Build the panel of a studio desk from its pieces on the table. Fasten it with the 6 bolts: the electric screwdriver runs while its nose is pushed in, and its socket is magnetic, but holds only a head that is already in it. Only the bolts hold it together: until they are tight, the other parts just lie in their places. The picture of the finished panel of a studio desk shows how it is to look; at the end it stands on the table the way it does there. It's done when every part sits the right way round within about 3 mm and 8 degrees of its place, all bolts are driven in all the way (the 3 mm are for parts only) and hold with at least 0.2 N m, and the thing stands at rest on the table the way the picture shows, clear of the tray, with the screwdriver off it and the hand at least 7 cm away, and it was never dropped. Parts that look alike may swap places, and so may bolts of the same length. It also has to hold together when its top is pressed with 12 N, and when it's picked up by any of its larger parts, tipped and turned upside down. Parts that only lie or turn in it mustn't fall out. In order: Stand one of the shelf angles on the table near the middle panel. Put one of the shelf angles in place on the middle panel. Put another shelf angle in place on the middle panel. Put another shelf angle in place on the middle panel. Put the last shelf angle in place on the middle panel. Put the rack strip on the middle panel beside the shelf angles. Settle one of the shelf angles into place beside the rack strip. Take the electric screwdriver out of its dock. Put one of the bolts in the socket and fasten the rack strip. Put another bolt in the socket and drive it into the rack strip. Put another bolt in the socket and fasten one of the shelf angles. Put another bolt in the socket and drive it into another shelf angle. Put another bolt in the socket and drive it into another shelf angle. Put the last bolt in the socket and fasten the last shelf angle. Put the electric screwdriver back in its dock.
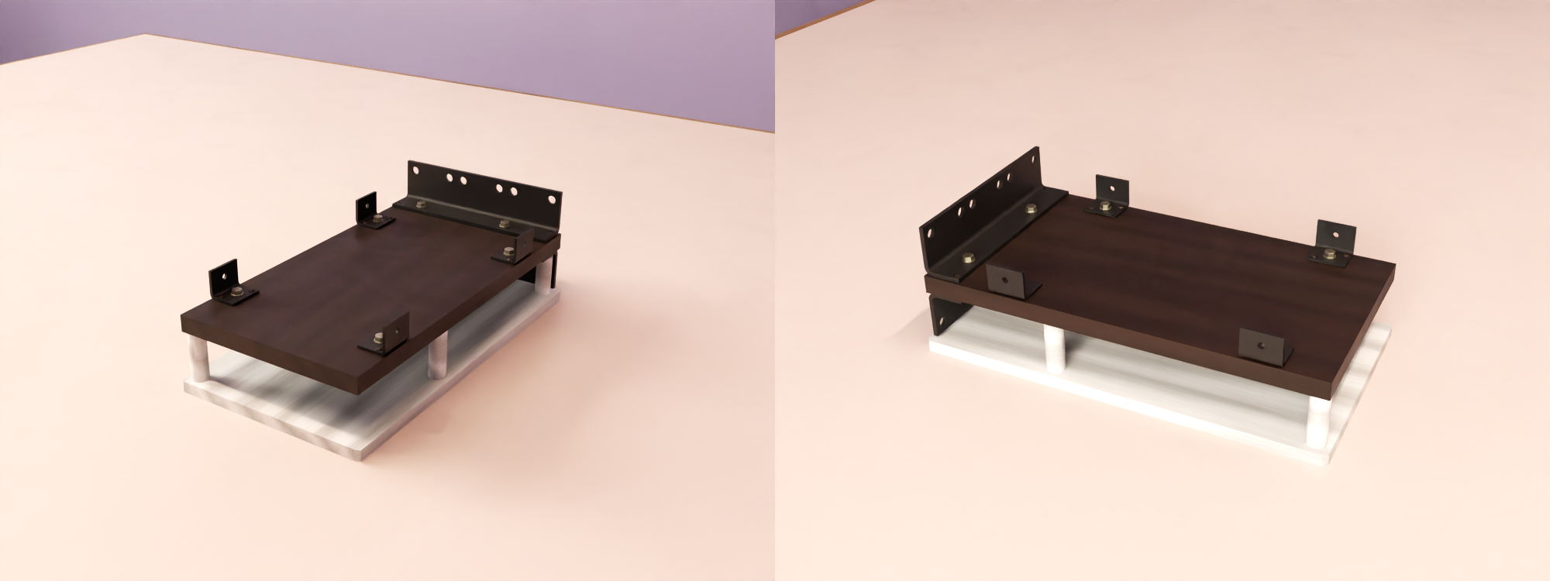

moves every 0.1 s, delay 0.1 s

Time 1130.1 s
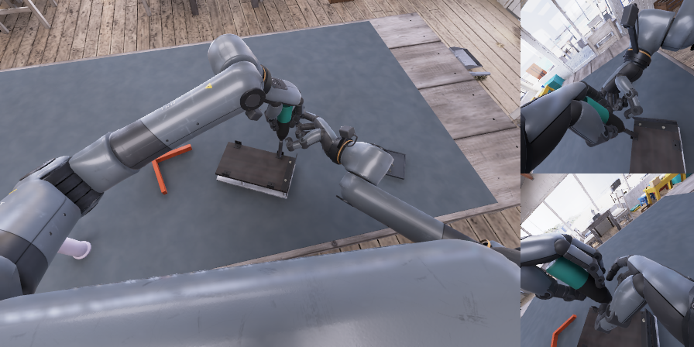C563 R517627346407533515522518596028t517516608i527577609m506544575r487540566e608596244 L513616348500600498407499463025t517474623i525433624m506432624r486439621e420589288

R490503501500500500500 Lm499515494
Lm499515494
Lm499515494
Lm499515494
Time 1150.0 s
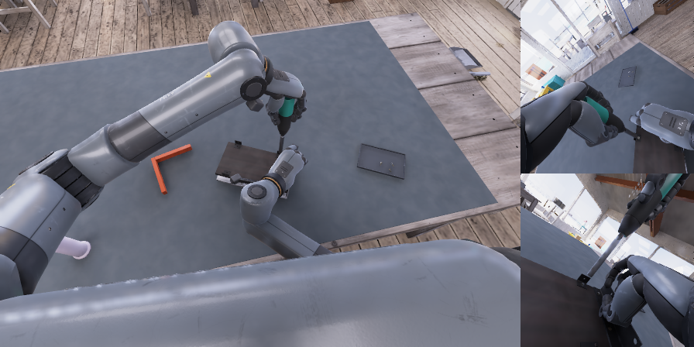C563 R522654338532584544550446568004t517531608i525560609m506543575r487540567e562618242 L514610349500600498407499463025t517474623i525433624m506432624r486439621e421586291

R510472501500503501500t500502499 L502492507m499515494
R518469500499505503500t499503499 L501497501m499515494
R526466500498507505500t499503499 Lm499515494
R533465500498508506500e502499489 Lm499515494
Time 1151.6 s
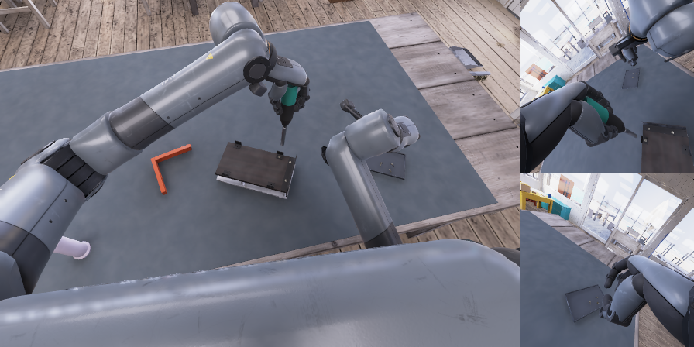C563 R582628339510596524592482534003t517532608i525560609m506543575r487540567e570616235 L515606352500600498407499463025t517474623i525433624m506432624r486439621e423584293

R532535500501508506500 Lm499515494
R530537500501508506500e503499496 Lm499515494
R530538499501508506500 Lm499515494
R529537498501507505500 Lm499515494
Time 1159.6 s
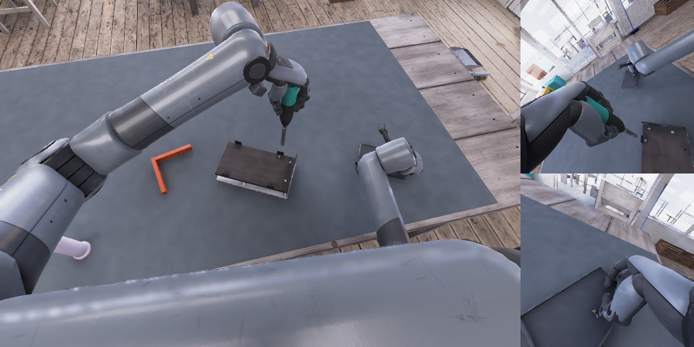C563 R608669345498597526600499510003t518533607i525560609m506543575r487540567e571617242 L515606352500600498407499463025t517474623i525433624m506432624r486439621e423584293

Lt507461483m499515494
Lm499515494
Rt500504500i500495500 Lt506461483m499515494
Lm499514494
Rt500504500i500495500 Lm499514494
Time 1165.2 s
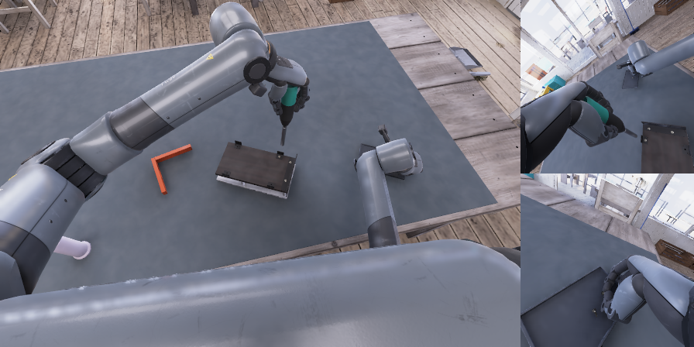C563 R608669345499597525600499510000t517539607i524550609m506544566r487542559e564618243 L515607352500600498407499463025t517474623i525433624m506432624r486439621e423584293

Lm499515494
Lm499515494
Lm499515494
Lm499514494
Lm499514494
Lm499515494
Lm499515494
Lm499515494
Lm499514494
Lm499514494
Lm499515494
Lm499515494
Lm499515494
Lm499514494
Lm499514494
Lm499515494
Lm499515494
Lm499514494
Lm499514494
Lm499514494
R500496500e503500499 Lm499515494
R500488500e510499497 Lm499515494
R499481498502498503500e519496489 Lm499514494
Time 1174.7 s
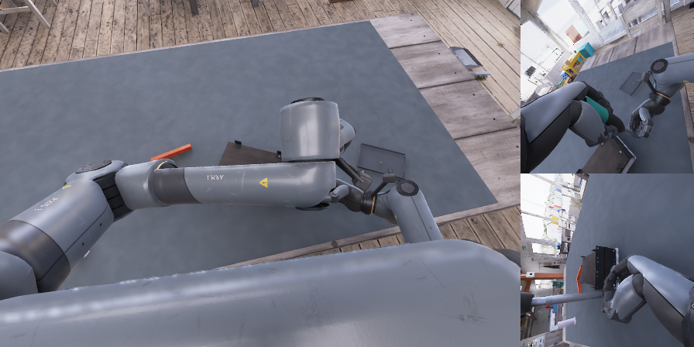C563 R536650314402489483480559578000t517539607i524549609m506544566r487542559e582608219 L534606314501600498438499422025t517473623i525433624m506431624r486439621e435593289

L500501500m499515494
L500502500m499515494
L500502500m499515494
L500498500m499515494
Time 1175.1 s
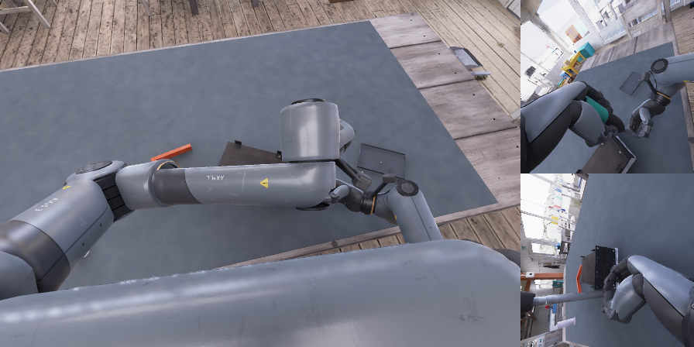C563 R536651314402489483480559578000t517539607i524550609m506544566r487542559e582608219 L534607314501600498438499422025t517473623i525433624m506431624r486439621e435593289

Lm499515494
Lm499515494
Lm499515494
Lm499515494
Lt507461483m499515494
Lm499515494
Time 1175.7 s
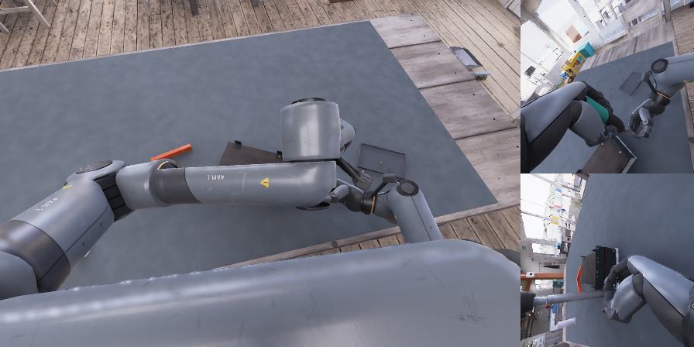C563 R536650314402489483480559578000t517539607i524550609m506544566r487542559e582608219 L534607315501600498438499422025t517473623i525433624m506431624r486439621e435593289

Lm499515494
Lt506461483m499515494
L500499500500504500500m499515494
L499500500500511500500m499514494
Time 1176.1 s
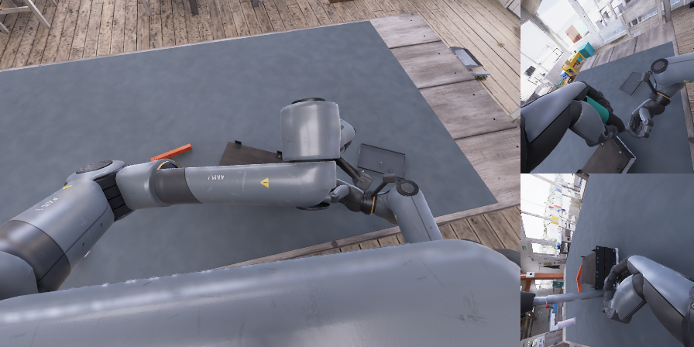C563 R536650314402489483480559578000t517539607i524550609m506544566r487542559e582608219 L534607315500600498436498423025t518474623i525433624m506432624r486439621e434592289

L499499500500516500500m499514494
L500499499500518500500m499514494
L500499499500519500500m499514494
L499499500500518499500t505461483m499514495
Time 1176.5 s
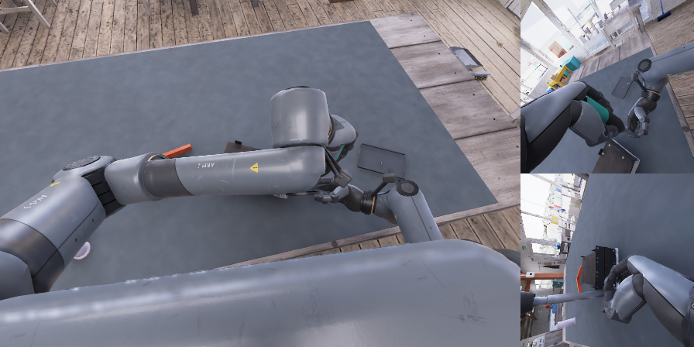C563 R536650314402489483480559578000t517539607i524550609m506544566r487542559e582608219 L534607315499600498418498442025t518474623i525433624m506432624r486439621e430590291

L499499500500518499500m499514495
L500500500500518500500m499514495
L500499500500518500500m499515494
L500499500500518500500m499515494
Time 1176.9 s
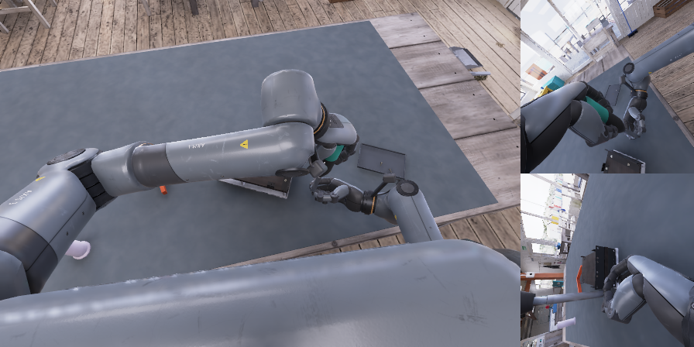C563 R536650314402489483480559578000t517539607i524550609m506544566r487542559e582608219 L534607315499600498406499467025t517474623i525433624m506432624r486439621e427587292

L500500500500518500500m499515494
L500499500500518500500m499515494
L498499500500518499500m499515494
L498499500500518499500m499515494
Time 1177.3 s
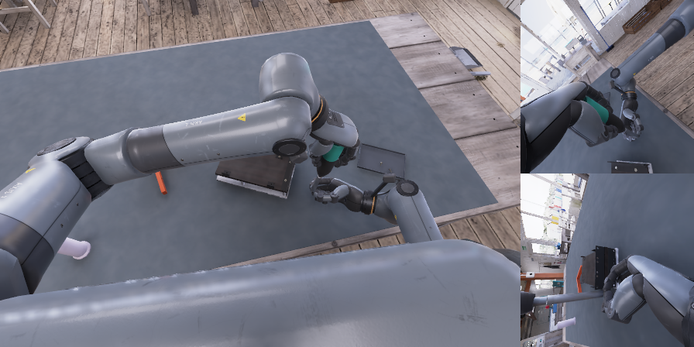C563 R536650314402489483480559578000t517539607i524550609m506544566r487542559e582608219 L534607316499600498400499494025t517474623i525433624m506432624r486439621e426583295

L500499500500518500500m499515494
L500500500500518500500m499515494
L500499500500518500500m499515494
L500499499500518500500m499515494
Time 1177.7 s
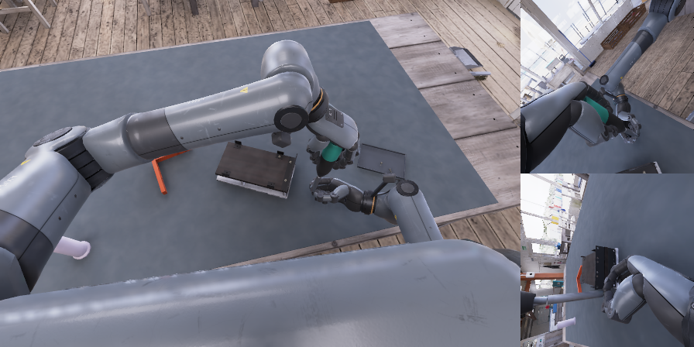C563 R536650314402489483480559578000t517539607i524550609m506544566r487542559e582608219 L535607316499600499402500522025t517474623i525433624m506432624r486439621e428579298

L500499500500518500500m499515494
L500499500500518500500m499515494
L500499500500515500500m499515494
Lm499515494
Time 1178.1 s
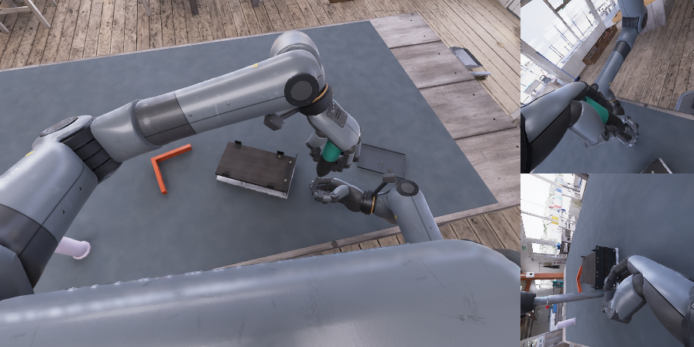C563 R536650314402489483480559578000t517539607i524550609m506544566r487542559e582608219 L536607316499600499411500546025t517474623i525433624m506432624r486439621e432577300

Lm499515494
L500499500500500500500m499515494
Lm499515494
Lm499515494
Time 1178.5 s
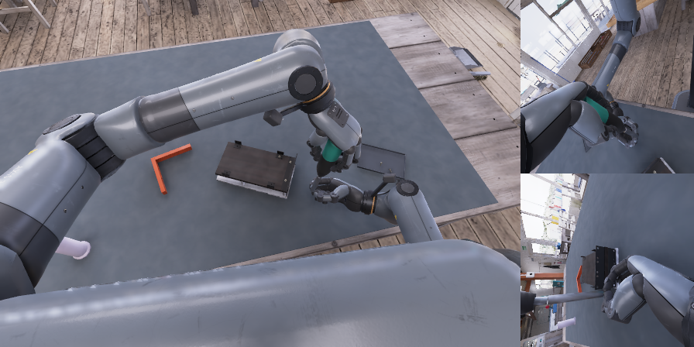C563 R536650314402489483480559578000t517539607i524550609m506544566r487542559e582608219 L536607316499600499412500547025t517474623i525433624m506432624r486439621e433577300

Lm499515494e503507497
Lm499515494
Lm499515494
L500499497502500500500m499515494
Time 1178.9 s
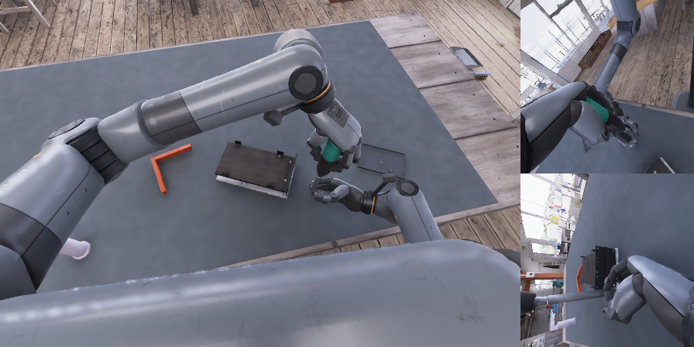C563 R536650314402489483480559578000t517539607i524550609m506544566r487542559e582608219 L536607316499600499412500547025t517474623i525433624m506432624r486439621e434578299

L500499492505500500500m499515494
L500500489507500500500m499515494
L499500487508500500500m499515494
L499499490506496499500m499515494
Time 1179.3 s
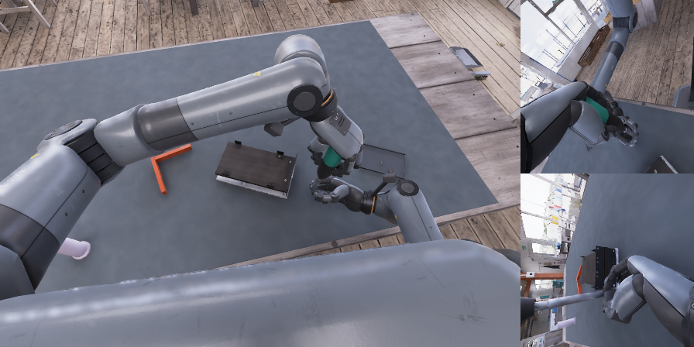C563 R536650314402489483480559578000t517539607i524550609m506544566r487542559e582608219 L536607312499600508412495547025t517474623i525433624m506432624r486439621e431579299

L499500495503489498500m499515494
L500500498501484498500m499515494
L500500499500482498500m499515494
L500500499500482498500m499515494
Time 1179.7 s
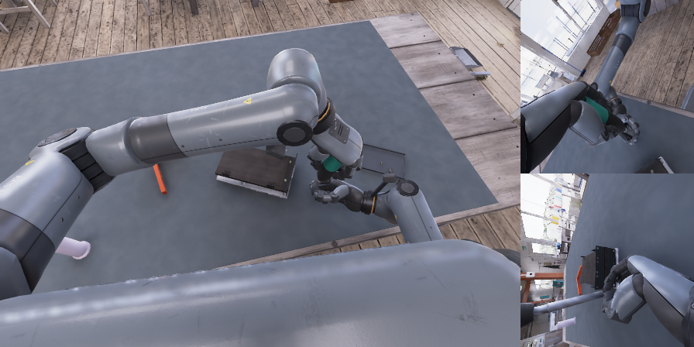C563 R536650314402489483480559578000t517539607i524550609m506544566r487542559e582608219 L535607311499599511404496527025t517473623i525433624m506432624r486439621e428582296

L499499499500482497500m499515494
L499499499500482497500m499515494
L500500500500482498500m499515494
L500500500500482498500m499515494
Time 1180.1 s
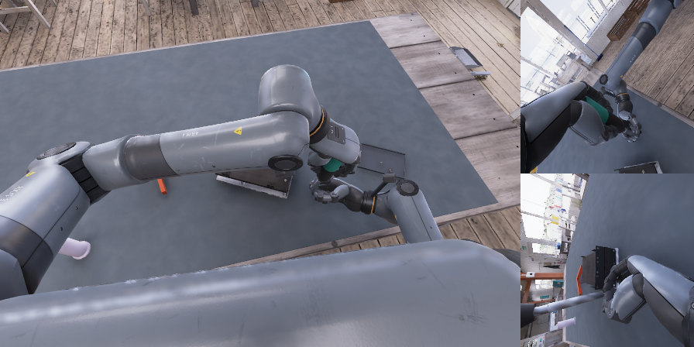C563 R536650314402489483480559578000t517539607i524550609m506544566r487542559e582608219 L535607311500599510400500500025t517473623i525433624m506432624r486439621e426586292

L500500500500482498500m499515494
L501499499500482498500m499515494
L501499499500482498500m499515494
L500499499500482498500m499515494
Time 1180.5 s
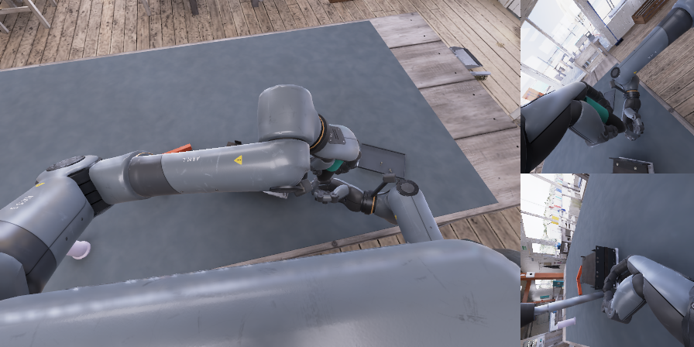C563 R536650314402489483480559578000t517539607i524550609m506544566r487542559e582608219 L534607311500600510404503472025t517473623i525433624m506432624r486439621e427591289

L500500500500482498500m499515494
Rt501504499 L499500499501482497500m499515494
L501500498501482498500t507461483m499515494
L500499499500482498500m499515494
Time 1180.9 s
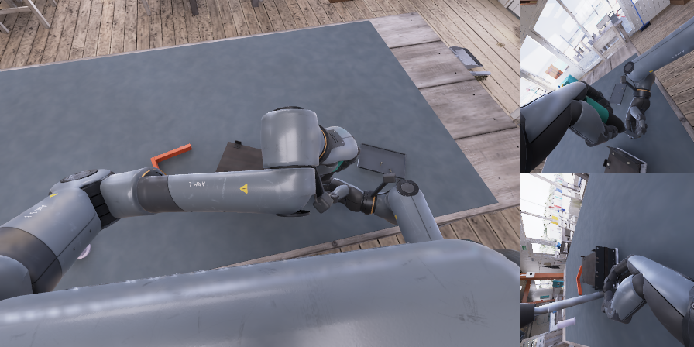C563 R536650314402489483480559578000t517540607i524550609m506544566r487542559e582608219 L534607310501599510416506447025t517473623i525433624m506432624r486439621e430596285

L500499500500482498500m499515494
L501500500500482498500t506461483m499515494
L501500500500482498500t505461483m499514494
L499499500500486498500m499514494
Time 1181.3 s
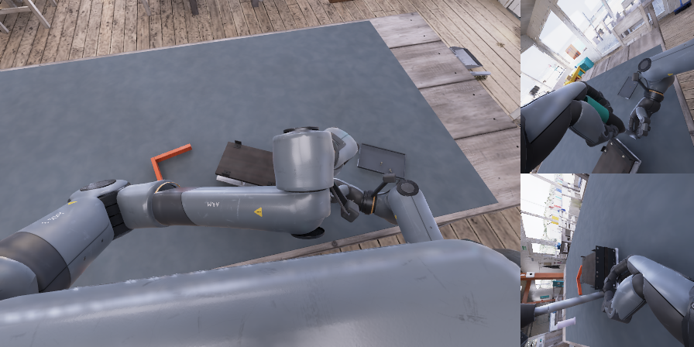C563 R536650314402489483480559578000t516540607i524550609m506544566r487542559e582608219 L534607310501600510434508426025t518474623i525433624m506432624r486439621e435599283

Lm499514494
Lm499514494
Lm499514494
Lm499514494
